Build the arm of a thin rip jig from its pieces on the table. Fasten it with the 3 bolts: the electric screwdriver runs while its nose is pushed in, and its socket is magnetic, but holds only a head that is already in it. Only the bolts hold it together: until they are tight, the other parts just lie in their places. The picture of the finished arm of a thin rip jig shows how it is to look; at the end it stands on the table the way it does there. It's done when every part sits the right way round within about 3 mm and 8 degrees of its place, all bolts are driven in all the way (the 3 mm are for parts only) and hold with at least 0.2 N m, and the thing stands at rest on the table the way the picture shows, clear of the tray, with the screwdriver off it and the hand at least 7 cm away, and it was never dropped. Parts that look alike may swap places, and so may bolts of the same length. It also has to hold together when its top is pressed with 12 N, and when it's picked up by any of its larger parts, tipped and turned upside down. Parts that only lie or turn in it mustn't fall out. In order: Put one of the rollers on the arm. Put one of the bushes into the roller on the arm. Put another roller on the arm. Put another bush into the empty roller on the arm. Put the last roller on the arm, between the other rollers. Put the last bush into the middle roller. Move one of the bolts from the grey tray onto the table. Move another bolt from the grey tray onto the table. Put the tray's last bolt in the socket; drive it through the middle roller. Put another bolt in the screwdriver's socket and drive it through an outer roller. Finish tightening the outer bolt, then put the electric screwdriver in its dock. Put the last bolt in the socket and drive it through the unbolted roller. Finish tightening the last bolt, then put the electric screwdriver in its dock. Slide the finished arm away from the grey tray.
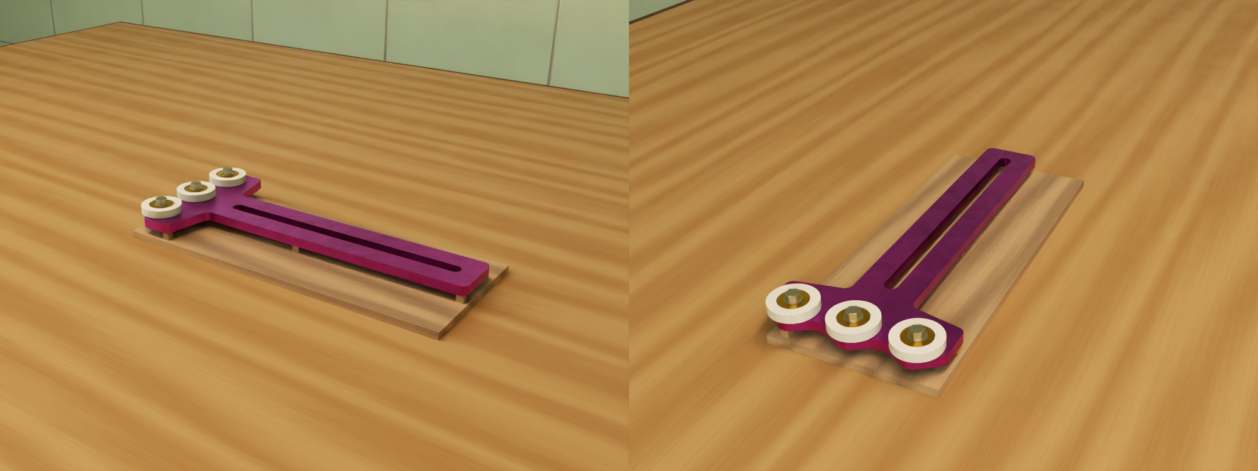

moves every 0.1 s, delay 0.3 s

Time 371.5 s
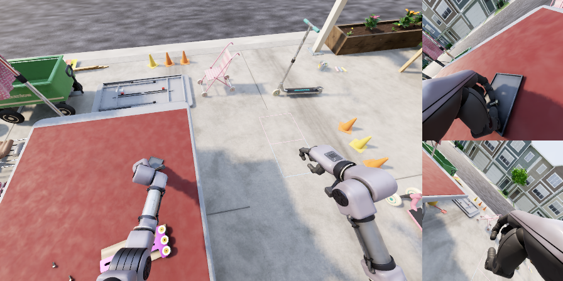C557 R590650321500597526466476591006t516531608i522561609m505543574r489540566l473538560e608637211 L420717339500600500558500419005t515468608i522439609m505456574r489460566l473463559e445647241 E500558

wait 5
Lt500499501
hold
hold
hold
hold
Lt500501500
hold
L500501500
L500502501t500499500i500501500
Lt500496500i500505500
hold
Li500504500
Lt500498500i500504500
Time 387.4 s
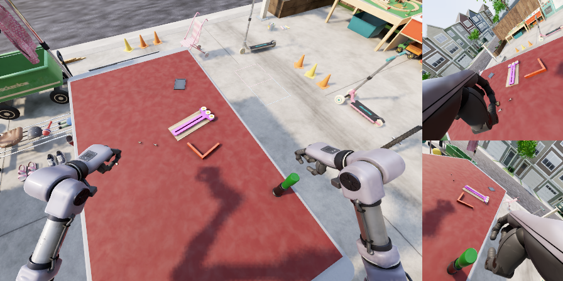C558 R583645313499600500455500590006t516531608i522561609m505543574r489540566l473538560e606637223 L409650319500597526466524409000t515461608i521449609m505455563r488458556l472459551e391638210 E500558

hold
hold
hold
hold
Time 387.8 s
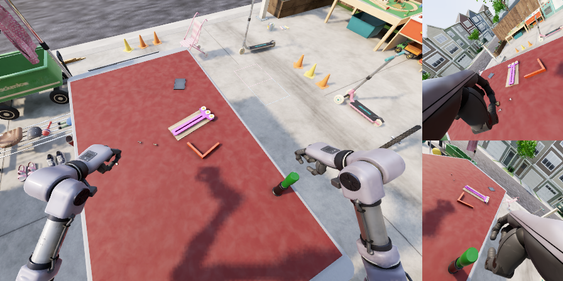C558 R584645314499600500455499589006t516531608i522561609m505543574r489540566l473538560e606637223 L410650320500597526466524409000t515461608i521449609m505455563r488458556l472459551e392638210 E500558

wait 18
Rt500498503i500503505m500500503
Rt499489511i501515513m500502517
Rt499476516i502531516m500521540
Rt500465511i503536509m500545544
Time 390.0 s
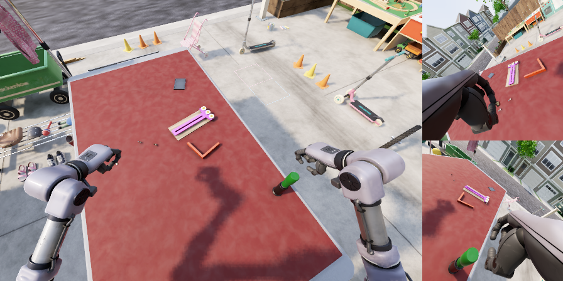C558 R584645314499600500455500589006t516531608i522561610m505543574r489540566l473538560e606637223 L410650320500597526466524409000t515461608i521449609m505455563r488458556l472459551e392638210 E500558

Rt501469504i503527501m500554532
Rt501480499
Rm500523501
Rt500497499
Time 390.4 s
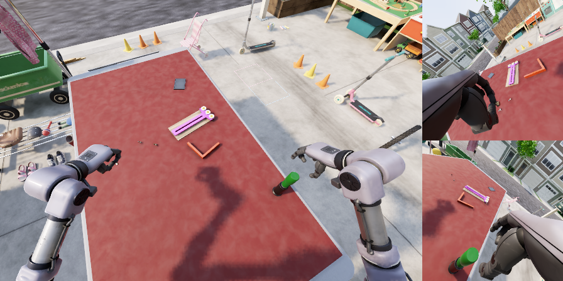C558 R584645314499600500455500589069t515502625i525598626m505574621r489540566l473538560e606637223 L410650320500597526466524409000t515461608i521449609m505455563r488458556l472459551e392638210 E500558

hold
hold
hold
Rt500503501i500499500m500499500
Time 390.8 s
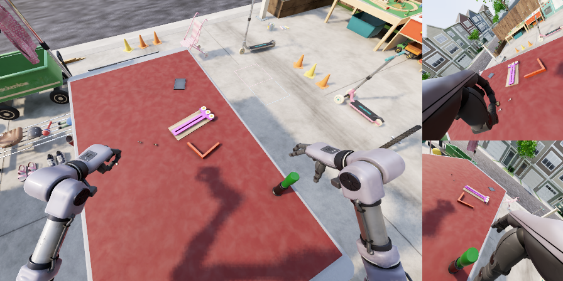C558 R584645314499600500455499589096t515488623i526605625m505606625r489540566l473538560e606637223 L410650320500597526466524409000t515461608i521449609m505455563r488458556l472459551e392638210 E500558

Rt500509502i500496501m500496500
Rt500512501i499493500m500493500
Rt500513500i499493499m500490500
Rt500509500i499493499m500489500
Rt499503500i500498499m500489500
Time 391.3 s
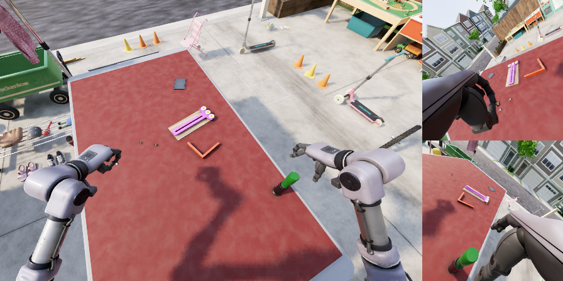C558 R584645314499600500455499589093t515493624i525599626m505604625r489540566l473538560e606637223 L410650320500597526466524409000t515461608i521449609m505455563r488458556l472459551e392638210 E500558

Rt499502500i500496500m500495500
Rt500503500i500499500m500501500
Rt500509500i500497500m500499500r500500499l500500499
Rt501515500i500494501m500494500r500500497l500500497
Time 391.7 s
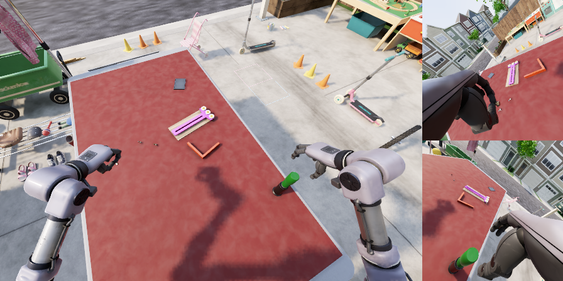C558 R584645314499600500455500589073t515504624i525592625m505591625r489540566l473538560e606637223 L410650320500597526466524409000t515461608i521449609m505455563r488458556l472459551e392638210 E500558

Rt501516499i499492500m500491499
Rt500493500i500499500m500499500r500500501l500500501
Ri500503499m500503500
hold
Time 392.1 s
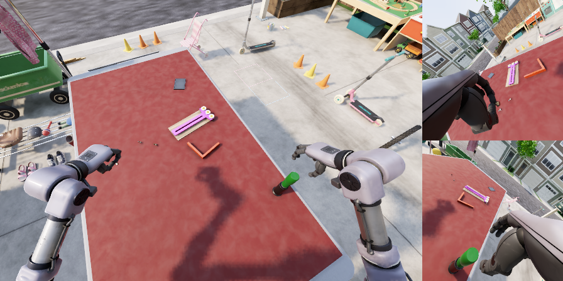C558 R584645314499600500455500589057t515515624i524587626m505587625r489540564l473538558e606637223 L410650320500597526466524409000t515461608i521449609m505455563r488458556l472459551e392638210 E500558

Ri500502500
hold
hold
hold
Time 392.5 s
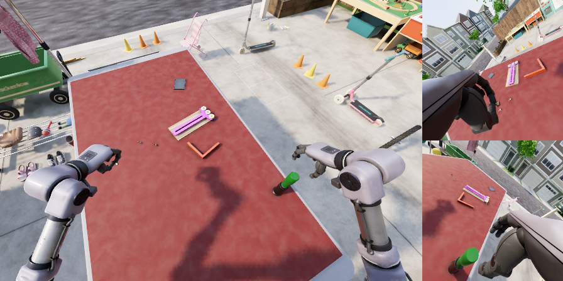C558 R584645314499600500455500589068t515506625i524588625m505588625r489540566l473538559e606637223 L410650320500597526466524409000t515461608i521449609m505455563r488458556l472459551e392638210 E500558

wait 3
R500502500
R499505499
R498511497499500501500
R497519496499500502500
R497526495499500502500
R497530495499500502500 Li499510493
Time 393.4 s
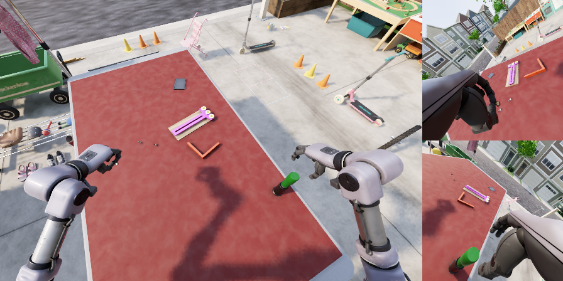C558 R583647313499600500455500589068t515505624i524589625m505588625r489540566l473538559e605637223 L410650320500597526466524409000t515461608i521449609m505455563r488458556l472459551e392638210 E500558

R497530496
R498528497
R499526498
R500523499
